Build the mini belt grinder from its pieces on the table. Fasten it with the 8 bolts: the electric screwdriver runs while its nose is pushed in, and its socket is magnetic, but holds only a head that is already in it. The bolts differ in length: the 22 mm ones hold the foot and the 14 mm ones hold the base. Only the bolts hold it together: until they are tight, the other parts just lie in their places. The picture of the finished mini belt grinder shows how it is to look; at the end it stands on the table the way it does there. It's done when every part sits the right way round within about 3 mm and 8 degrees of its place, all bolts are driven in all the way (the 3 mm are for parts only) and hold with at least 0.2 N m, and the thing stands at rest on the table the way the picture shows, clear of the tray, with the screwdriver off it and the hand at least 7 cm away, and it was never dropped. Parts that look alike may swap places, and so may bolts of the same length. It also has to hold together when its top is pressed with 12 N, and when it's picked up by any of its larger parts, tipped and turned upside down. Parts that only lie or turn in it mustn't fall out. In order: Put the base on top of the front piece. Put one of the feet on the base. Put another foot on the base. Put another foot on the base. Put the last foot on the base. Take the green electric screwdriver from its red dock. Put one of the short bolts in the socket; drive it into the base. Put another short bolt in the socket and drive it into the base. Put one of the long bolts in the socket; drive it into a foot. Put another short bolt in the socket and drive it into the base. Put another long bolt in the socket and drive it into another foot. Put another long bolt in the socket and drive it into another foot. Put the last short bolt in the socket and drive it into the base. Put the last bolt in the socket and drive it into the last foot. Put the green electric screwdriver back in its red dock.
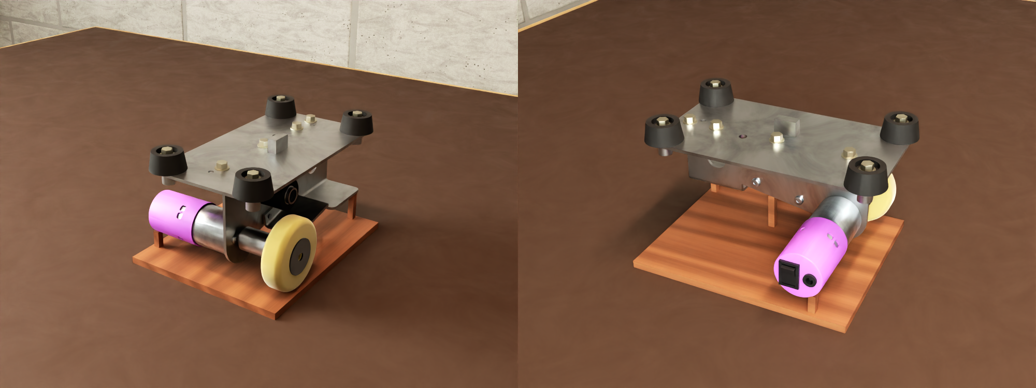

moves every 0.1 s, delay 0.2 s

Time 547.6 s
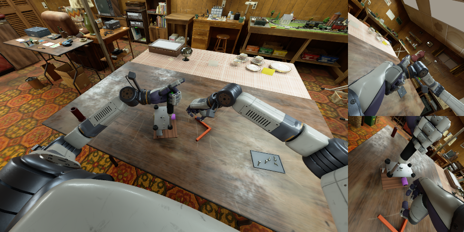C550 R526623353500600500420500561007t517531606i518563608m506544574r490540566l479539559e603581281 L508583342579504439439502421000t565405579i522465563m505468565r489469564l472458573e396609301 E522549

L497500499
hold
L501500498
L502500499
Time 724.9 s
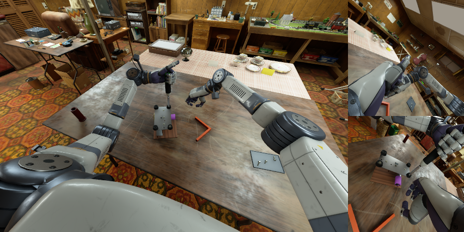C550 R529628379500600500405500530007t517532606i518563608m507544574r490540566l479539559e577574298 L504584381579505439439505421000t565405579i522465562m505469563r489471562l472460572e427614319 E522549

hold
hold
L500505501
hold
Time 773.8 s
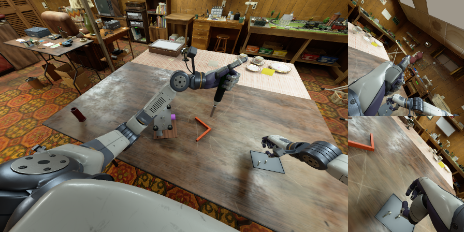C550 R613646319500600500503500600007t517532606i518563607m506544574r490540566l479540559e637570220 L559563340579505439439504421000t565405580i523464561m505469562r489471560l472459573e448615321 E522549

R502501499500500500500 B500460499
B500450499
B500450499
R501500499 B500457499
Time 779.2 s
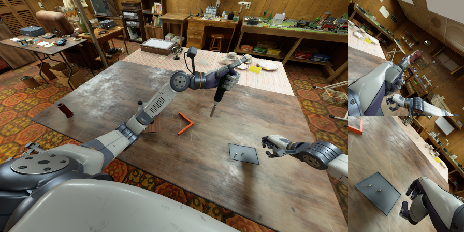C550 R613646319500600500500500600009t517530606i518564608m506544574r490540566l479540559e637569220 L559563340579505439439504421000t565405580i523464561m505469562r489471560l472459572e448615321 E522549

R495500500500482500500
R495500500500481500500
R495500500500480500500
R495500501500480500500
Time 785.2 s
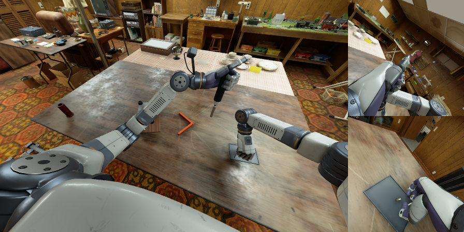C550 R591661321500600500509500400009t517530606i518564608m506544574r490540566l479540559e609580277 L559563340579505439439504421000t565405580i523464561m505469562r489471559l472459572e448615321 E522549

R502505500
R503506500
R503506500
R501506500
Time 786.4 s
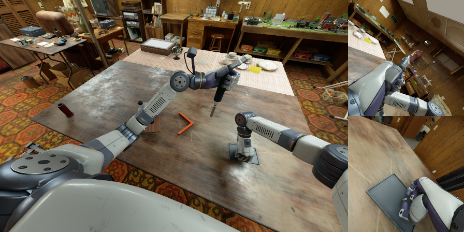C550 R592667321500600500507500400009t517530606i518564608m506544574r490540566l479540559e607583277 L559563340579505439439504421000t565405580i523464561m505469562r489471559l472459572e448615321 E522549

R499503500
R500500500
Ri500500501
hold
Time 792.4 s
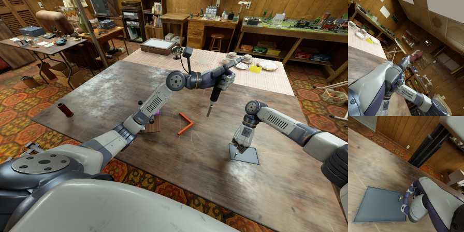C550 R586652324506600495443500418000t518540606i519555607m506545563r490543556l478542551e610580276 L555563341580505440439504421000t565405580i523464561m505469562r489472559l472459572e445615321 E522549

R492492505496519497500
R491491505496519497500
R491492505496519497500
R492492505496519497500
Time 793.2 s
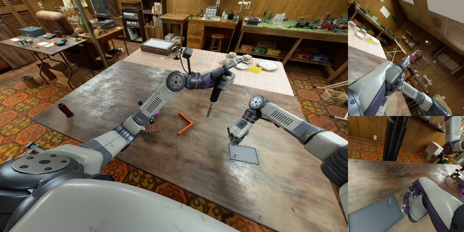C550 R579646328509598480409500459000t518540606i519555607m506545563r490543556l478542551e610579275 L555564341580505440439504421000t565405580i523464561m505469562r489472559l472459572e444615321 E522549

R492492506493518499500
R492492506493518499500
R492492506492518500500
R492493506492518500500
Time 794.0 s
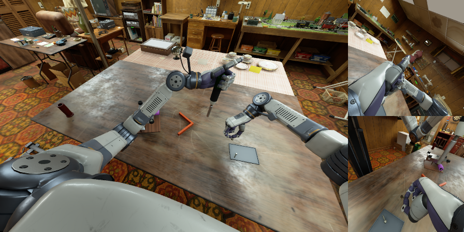C550 R571639332495591459401499511000t517540606i519554608m506545563r490543556l478542551e610579276 L555563341580505440439504421000t565405580i523464561m505469562r489472559l472459572e445615321 E522549

R492492506491517504500
R492492505491517505500
R493493505492517505500
R493494505492517504500
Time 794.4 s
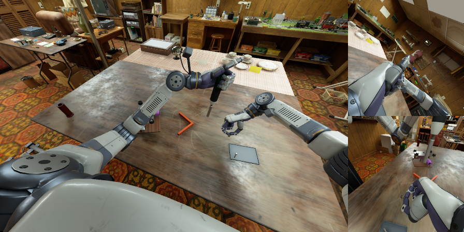C550 R567636335480585451406498535000t517540606i519554608m506545563r490543556l478542551e611579275 L555563341580505440439504421000t565405580i523464561m505469562r489472559l472459572e445615321 E522549

R493494505492517505500
R492493505492517505500
R493493505492517505500e508500490
R492493505492517506500
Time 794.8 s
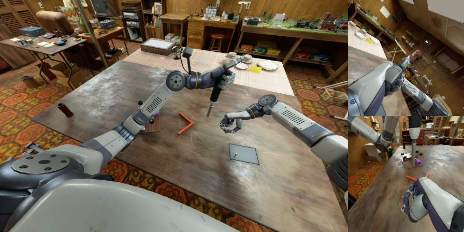C550 R564633337463577448417498556000t517540606i519554608m506545563r490543556l478542551e613581272 L555563341580505440439504421000t565405580i523464561m505469562r489472559l472459572e444615321 E522549

R492494505492517507500
R492496504493516509500
R493496504495516510500
R493497504495516510500
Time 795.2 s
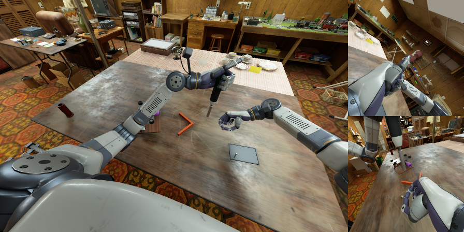C550 R560630340444567451434499575000t517540606i519554608m506545563r490543556l478542551e616582268 L555564341580505440439504421000t565405580i523464561m505469562r489472559l472459572e444615321 E522549

R492497504495516511500
R492497504495516511500
R492498503495516511500e504517480
R492498503495516510500
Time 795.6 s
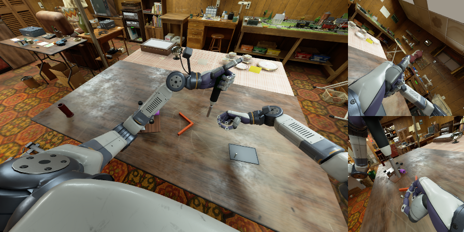C550 R556628342426554461452497588000t517540606i519554608m506545563r490543556l478542551e619587262 L555564341580505440439504421000t565405580i523464561m505469562r489472559l472459572e444615321 E522549

R491498503495516510500e501521479
R491497504496515512500
R489499504496514514500e492527483
R488499506497511515500e485531487
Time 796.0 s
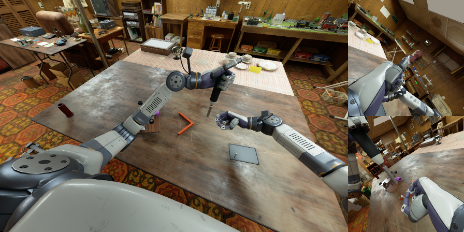C550 R552626344411540477474498596000t517540606i519554608m506545563r490543556l478542551e620593254 L555564341580505440439504421000t565405580i523464561m505469562r489472559l472459572e444615321 E522549

R487501506497508517500e478535491
R486502507498506518500
R486502507499505519500e471534496
R487502506499504517500e468533496
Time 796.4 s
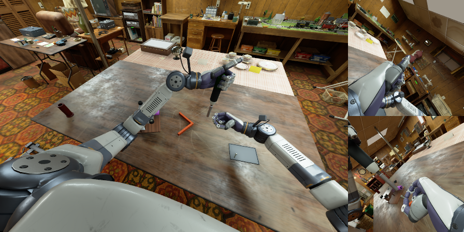C550 R547625347402519490490499599000t517540606i519554608m506545563r490543556l478542551e614605249 L555564341580505440439504421000t565405580i523464561m505469562r489472559l472459572e444615321 E522549

R488502505499504516500
R489500504499504514500e471524496
R490501504499503512500e472522497
R492500503499502509500
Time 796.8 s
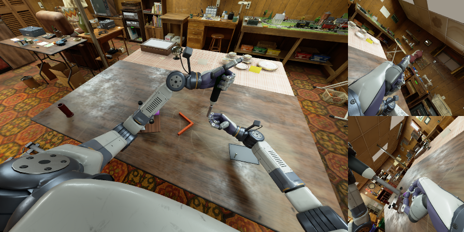C550 R542625350400495496496499600000t517540606i519554607m506545563r490543556l478542551e602618247 L555564341580505440439504421000t565405580i523464561m505469562r489472559l472459572e445615321 E522549

R494500503500502507500
R497499502500501504500
R498500500
R500499500500500501500
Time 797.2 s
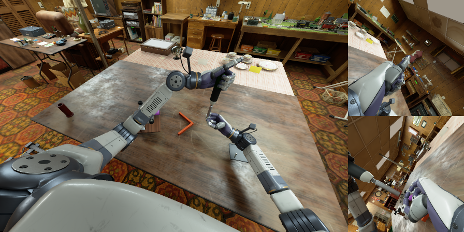C550 R539624352402481500500500600000t517540606i519554607m506545563r490543556l478542551e594624246 L555563341580505440439504421000t565405580i523464561m505469562r489472559l472459572e445615321 E522549

hold
hold
hold
B500508500
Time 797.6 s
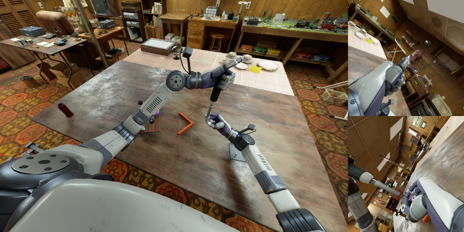C550 R539624352402479500500500600000t517540606i519554607m506545563r490543556l478542551e593625247 L555563341580505440439504421000t565405580i523464561m505469562r489472559l472459572e445615321 E522549

B500523500
R497500500 B500539500
B500547501
B500547501
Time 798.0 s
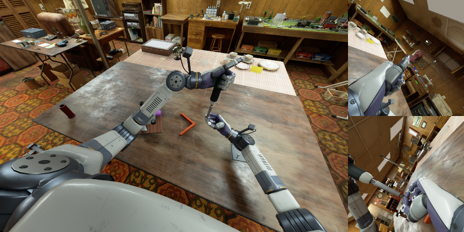C550 R538624352402478500500500600000t517540606i519554607m506545563r490543556l478542551e593625247 L555564341579506440439504421000t565405580i523464561m505469562r489472559l472459572e445615321 E522549

B500538500
B500522500
hold
hold
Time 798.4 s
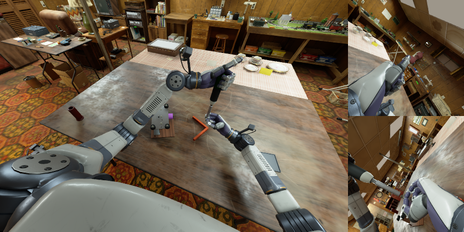C550 R539624351402479500500500600000t517540606i519554607m506545563r490543556l478542551e595625245 L556563341580505440439504421000t565405580i523464561m505469562r489472559l472459572e447615320 E522549

R503500499 L503499498
hold
hold
hold
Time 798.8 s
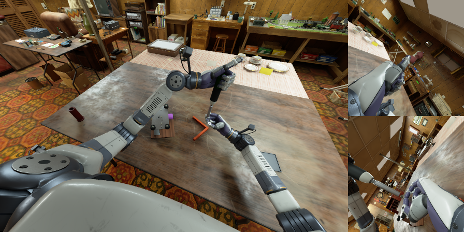C550 R538624352402479500500500600000t517540606i519554607m506545563r490543556l478542551e592625247 L555563341579506440439504421000t565405580i523464561m505469562r489472559l472459572e444615321 E522549

hold
hold
hold
hold
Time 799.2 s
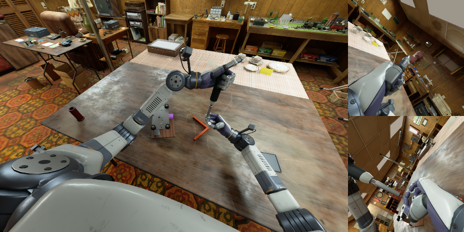C550 R538624352402479500500500600000t517540606i519554607m506545563r490543556l478542551e593625247 L555563341580505440439504421000t565405580i523464561m505469562r489472559l472459572e444615321 E522549

hold
hold
hold
hold
hold
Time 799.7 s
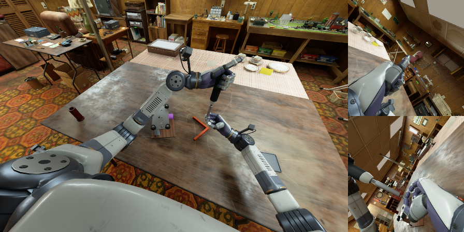C550 R538624352402479500500500600000t517540606i519554607m506545563r490543556l478542551e593625247 L555563341580505440439504421000t565405580i523464561m505469562r489472559l472459572e444615321 E522549

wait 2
R500499500
R501498500
R503497500e498501499
R502496500
R500496500e496503499
R500495500499500500500
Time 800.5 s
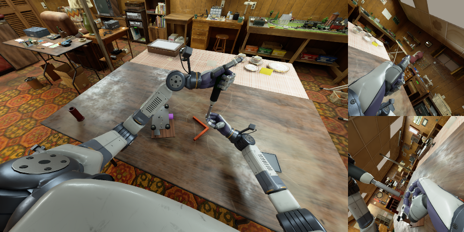C550 R539623352402479500500500600000t517540606i519554607m506545563r490543556l478542551e593625246 L555563341580505440439504421000t565405580i523464561m505469562r489472559l472459572e444615321 E522549

R500496500498500500500
R501495500497500500500
R500494500496500500500t503511494
R500494500497500500500
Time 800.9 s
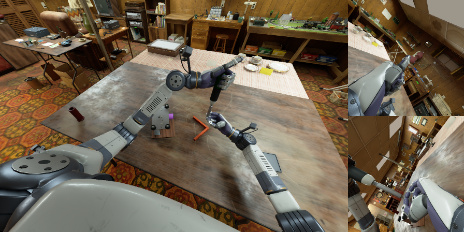C550 R539622352402479500500502600000t517540606i519554607m506545563r490543556l478542551e592625246 L555563341580505440439504421000t565405580i523464561m505469562r489472559l472460572e445615321 E522549

R500495499498499500500
R500497500499493500500 L499502499500504500500
R499498501499487500500 L498502498499508500500
R499498502500483500500 L497502498499510500500
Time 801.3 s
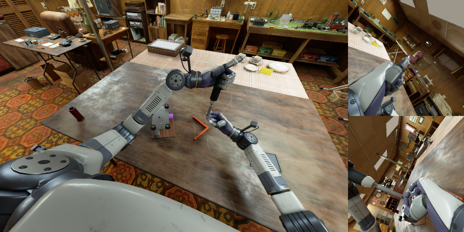C550 R539621352402479501500506600000t517540606i519554607m506545563r490543556l478542551e595624246 L555563341580506440439504421000t565405580i523464561m505469562r489472559l472459572e445615322 E522549

R500498501500483500500 L497502498500510500500
R500498500500483500500 L497501496500510500500
R500499500500485499500 L497501496500509500500
R500499500501496499500 L499501499500502500500
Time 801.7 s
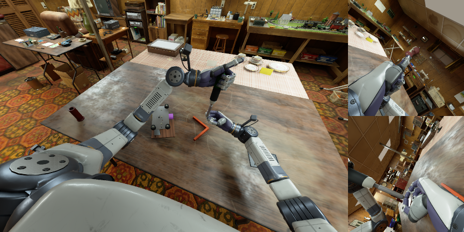C550 R539620351404478481479507598000t518540606i519554607m506545563r490543556l478542551e594620255 L554563340572506431430504428000t565405580i523464561m505469562r489472559l472459572e445613323 E522549

R500499499501508500500 L501501502500495500500
R500499497500516500500 L503501502500491500500
R501498498500518500500e508513469 L503500501500490499500
R501498499500517500500 L503500502500490500500
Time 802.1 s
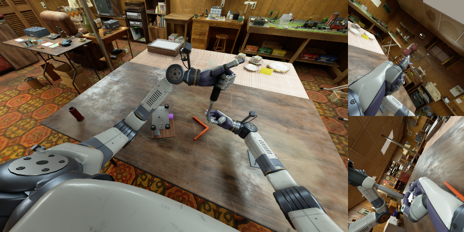C550 R539620351406479474472507596000t518540606i519554607m506545563r490543556l478542551e593618259 L554563339569506428428503431000t565405580i523464561m505469562r489472559l472460572e446613323 E522549

R500499499500517500500 L502500504500491500500
R500501499499518500500 L502499504500491500500
R499501498499518500500i503488491 L502499503500490500500e496503497
R500500498500517500500 L502499502501490500500
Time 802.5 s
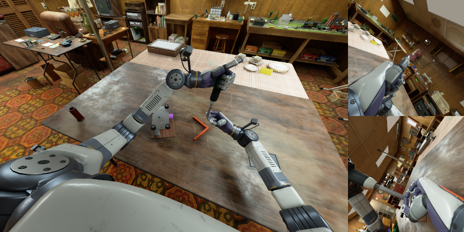C550 R539620352402479498496506600000t518540606i519554608m506545563r490543556l478542551e595623247 L555563341578506438438504422000t565405580i523464561m505469562r489472559l472459572e444614322 E522549

R500500498500517500500 L502499503501490500500
R499500499500518500500 L502500504500490500500
R499500499500515501500 L502500503500491500500
R499500499500504501500 L500500500500498500500e499500500
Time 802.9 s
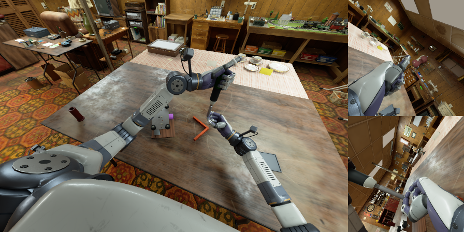C550 R539620352405479522521507598000t518540606i519554608m506545563r490543556l478542551e593628237 L556564343586506449449504414000t565405580i523464561m505469562r489472559l472460572e444616320 E522549

R500499500500491500500 L499499497500505501500
R501499502500484500500 L498499497500509501500t498499499
R501500502500482500500 L498500497500510500500
R500500501500483500500e511487524 L497500497500509500500e493492507
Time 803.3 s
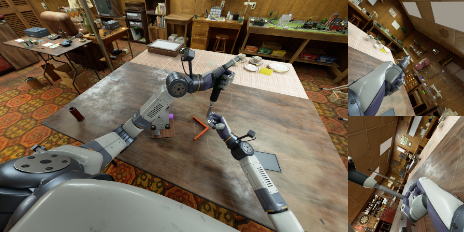C550 R539620352407478528527507596000t518540606i519554608m506545563r490543556l478542551e591630235 L557563343588506453452504412000t565405580i523464561m505469562r489472559l472460572e444616320 E522549

R500500500500484499500 L497499496500509500500t496498499
R500500500500490499500 Lt494497499
Lt494497499
R500500500500499500500 L500499499t495498499
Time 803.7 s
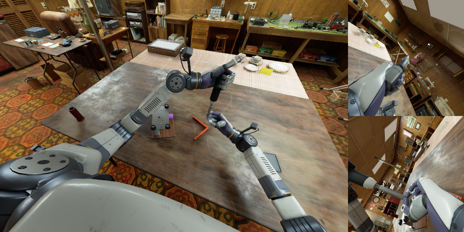C550 R539620352402478505504507600000t518540606i519554607m506545563r490543556l478542551e595625243 L555563341581506441441504419000t562403579i523464561m505469562r489472559l472459572e441613323 E522549

hold
hold
Lt499500500
hold
